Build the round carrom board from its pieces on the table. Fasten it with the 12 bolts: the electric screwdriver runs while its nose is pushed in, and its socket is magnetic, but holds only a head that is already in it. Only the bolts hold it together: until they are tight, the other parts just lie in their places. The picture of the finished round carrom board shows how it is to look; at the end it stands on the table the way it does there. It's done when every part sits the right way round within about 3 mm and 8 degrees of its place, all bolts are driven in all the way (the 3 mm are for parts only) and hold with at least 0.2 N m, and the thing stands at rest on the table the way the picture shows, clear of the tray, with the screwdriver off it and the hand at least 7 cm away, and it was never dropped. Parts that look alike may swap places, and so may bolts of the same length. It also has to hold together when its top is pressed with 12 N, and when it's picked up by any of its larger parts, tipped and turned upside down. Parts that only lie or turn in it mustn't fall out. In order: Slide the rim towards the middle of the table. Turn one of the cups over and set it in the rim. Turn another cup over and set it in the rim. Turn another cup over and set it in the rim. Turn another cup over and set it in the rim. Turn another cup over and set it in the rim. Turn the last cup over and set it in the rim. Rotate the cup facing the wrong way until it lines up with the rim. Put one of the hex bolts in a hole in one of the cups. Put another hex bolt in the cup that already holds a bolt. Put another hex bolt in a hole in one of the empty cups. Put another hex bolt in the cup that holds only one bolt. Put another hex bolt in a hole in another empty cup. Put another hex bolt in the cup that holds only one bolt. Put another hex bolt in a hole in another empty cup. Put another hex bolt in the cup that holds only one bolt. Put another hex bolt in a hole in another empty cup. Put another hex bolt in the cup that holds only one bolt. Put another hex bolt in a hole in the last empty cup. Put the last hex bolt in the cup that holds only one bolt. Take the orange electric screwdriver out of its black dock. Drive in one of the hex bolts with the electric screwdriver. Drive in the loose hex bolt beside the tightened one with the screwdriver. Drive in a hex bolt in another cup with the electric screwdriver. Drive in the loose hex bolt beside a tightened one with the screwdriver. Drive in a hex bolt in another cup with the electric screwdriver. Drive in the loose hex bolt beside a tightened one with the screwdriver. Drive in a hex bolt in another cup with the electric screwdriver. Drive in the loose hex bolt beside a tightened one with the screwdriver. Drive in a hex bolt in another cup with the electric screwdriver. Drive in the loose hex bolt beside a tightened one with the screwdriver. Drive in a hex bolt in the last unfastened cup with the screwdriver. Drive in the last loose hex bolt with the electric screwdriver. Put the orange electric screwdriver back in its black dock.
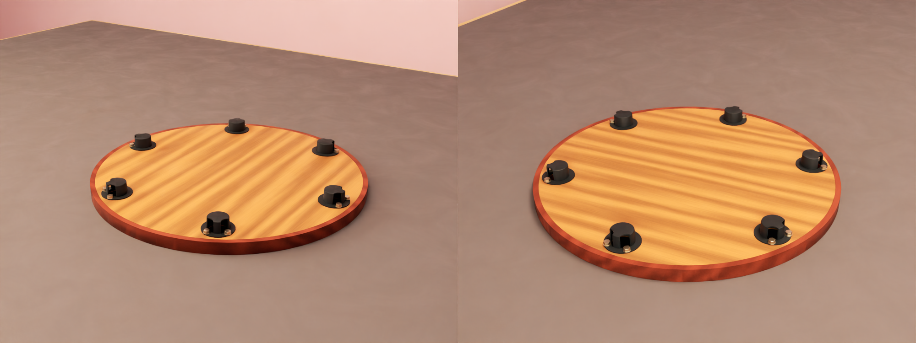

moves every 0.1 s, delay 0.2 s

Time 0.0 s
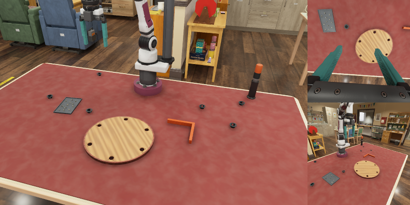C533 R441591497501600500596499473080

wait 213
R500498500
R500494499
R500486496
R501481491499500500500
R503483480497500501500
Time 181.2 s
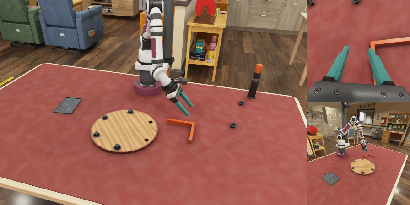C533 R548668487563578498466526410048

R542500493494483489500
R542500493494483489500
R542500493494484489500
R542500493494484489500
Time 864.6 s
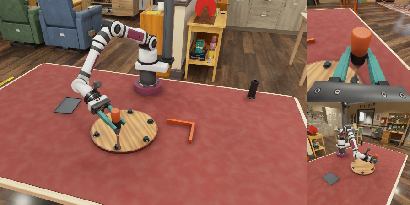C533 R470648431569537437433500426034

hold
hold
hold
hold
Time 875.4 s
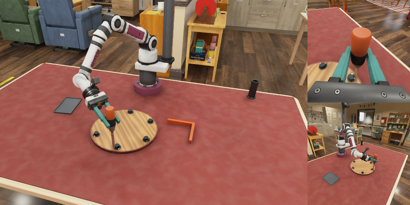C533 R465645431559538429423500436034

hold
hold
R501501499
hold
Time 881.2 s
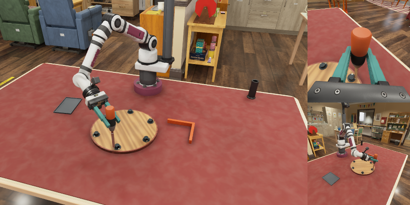C533 R465645431559538429423500436034

R501501501
R501501501
R500501501
R500501500
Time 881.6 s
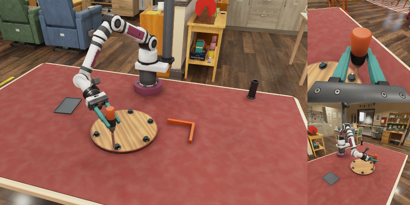C533 R465646431559538429423500436034

hold
hold
hold
hold
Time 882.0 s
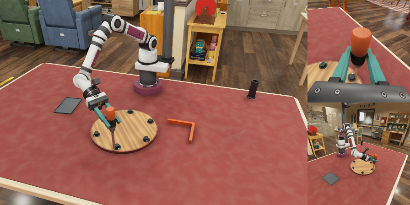C533 R465646431559538429423500436034

hold
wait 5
R500501500
R500502500
hold
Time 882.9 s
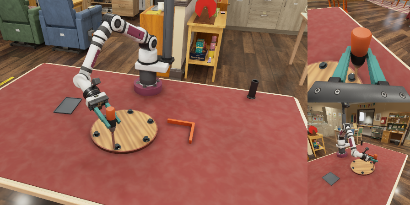C533 R465646431559538429423500436034

R500503500
R501504500
R501504500
R501504500
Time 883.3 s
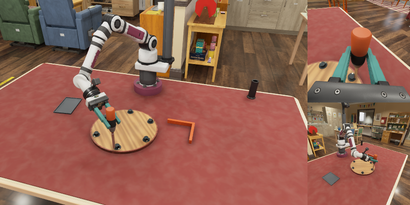C533 R465647431559538429423500436034

hold
hold
hold
hold
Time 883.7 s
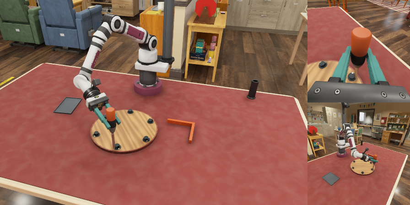C533 R465647431559538429423500436034

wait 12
R500502500
R500500500
R500498500
hold
R500500499
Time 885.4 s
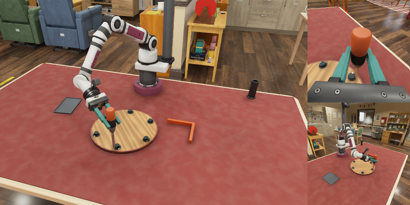C533 R465647431559538429423500436034

hold
hold
hold
hold
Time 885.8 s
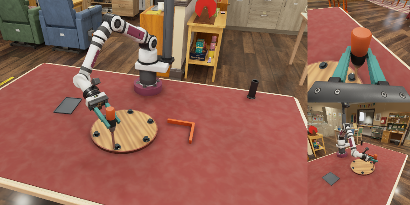C533 R465646431559538429423500436034

R501500499
hold
hold
hold
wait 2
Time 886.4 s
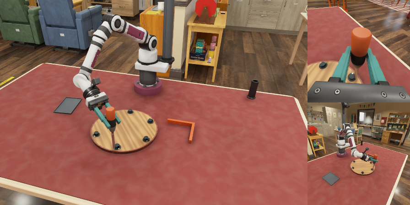C533 R465646431559539429423500436034

R500501500
R500502500
R500503500
R500503500
R500504500
R501504500
R501504500
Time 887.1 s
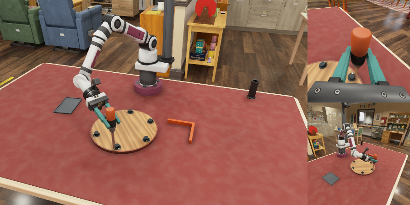C533 R465647431559538429423500436034

hold
R500504500
hold
hold
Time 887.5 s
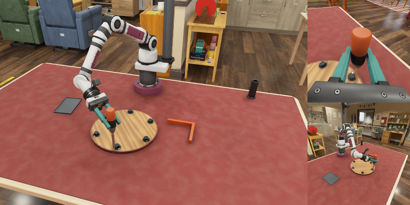C533 R465647431559538429423500436034

hold
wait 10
R500502500
R500500500
R500498500
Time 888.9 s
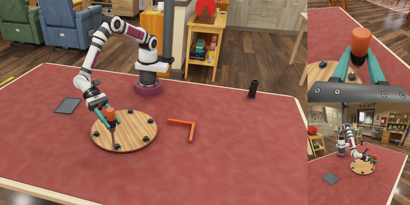C533 R465647431559538429423500436034

R500498500
R500497500
R500496499
R499495498
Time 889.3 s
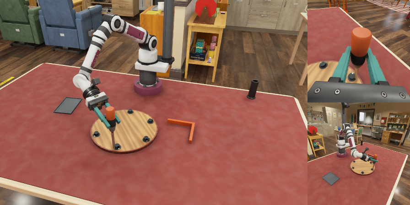C533 R465646431559538429423500436034

R498494498
R498495498
R498497497
R498498496
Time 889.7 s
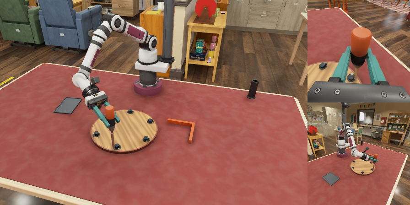C533 R464644431559538429423500436034

R498498495
R498498496
hold
hold
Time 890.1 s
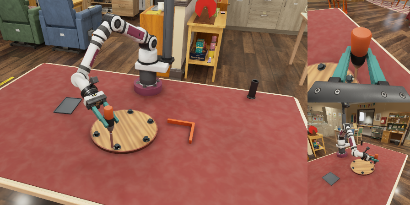C533 R463644429559538429423500436034

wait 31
R501500502
R501500505
R501501506
R501501505
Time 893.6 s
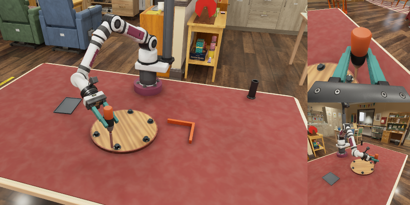C533 R463644429559538429423500436034

R501502503
R501502501
R501502500
R501501500
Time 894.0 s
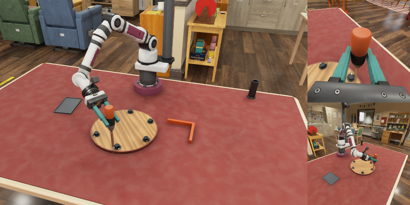C533 R464645431559538429423500436034

R501501501
R501501501
R500501500
R500502500
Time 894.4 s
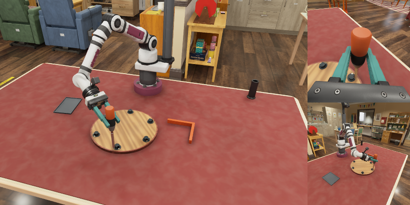C533 R464645431559538429423500436034

hold
R500501500
R500501500
hold
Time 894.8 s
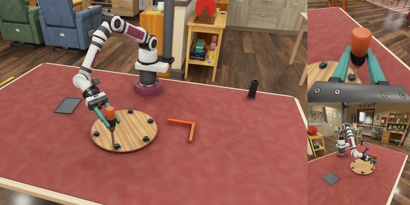C533 R464646431559538429423500436034

hold
R501501501
hold
R501501500
hold
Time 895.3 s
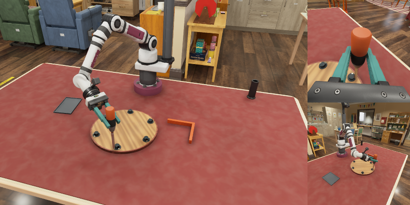C533 R465646431559538429423499436034

hold
R501501500
hold
R501502500
hold
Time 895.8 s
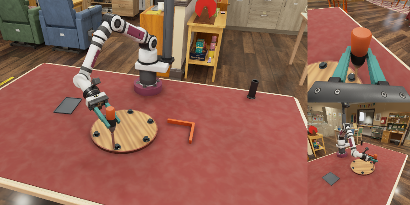C533 R465646431559538429423500436034

R500502500
R500502500
R500503500
R500503500
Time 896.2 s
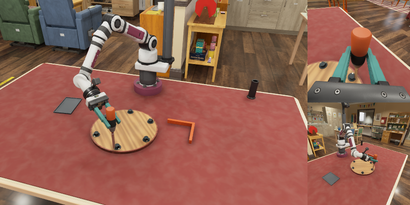C533 R465646431559538429423500436034

R500503500
R500503500
hold
R500503500
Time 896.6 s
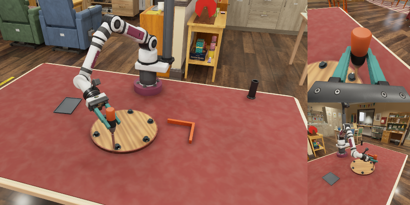C533 R465647431559538429423500436034

hold
hold
hold
hold
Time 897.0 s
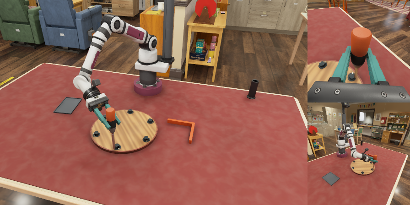C533 R465647431559538429423500436034

hold
hold
hold
hold
